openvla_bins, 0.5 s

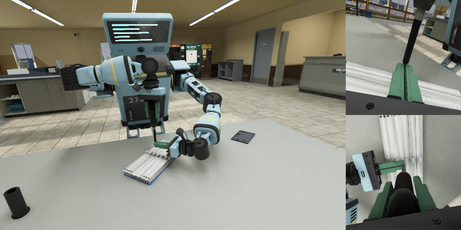R -88 1 745, 3 96 28, -93 -8 35, 34. L -73 138 788, -90 -1 43, 41 -31 86, 2. Base. Camera 474, -4 -95 -32

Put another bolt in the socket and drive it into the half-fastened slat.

128 129 128 128 128 128 1 128 128 128 128 128 128 1 128 128 128
